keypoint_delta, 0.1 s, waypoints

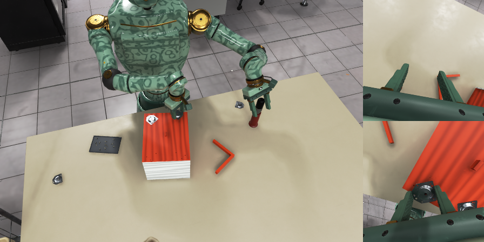R -31 998 753, 1 100 1, -68 2 -73, 46. L 323 926 709, 30 85 -43, -86 4 -51, 62. Base. Camera 1219, -1 82 58, 100 2 0

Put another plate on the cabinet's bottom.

R507509492495499492508499507 L500500500500500500500500500 B500500500
